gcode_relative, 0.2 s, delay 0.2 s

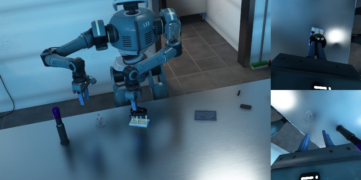R 441 -354 173, 0 0 -100, 88 -47 1, 44. L 497 -105 106, 0 0 -100, -88 47 0, 9. Base. Camera 1921 -257 1130, -84 10 -54, 18 98 -10

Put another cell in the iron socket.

T2 G91 G1 X-0.4 Y-0.8 Z-6.0 A0.0 B0.0 C0.5 S0.0
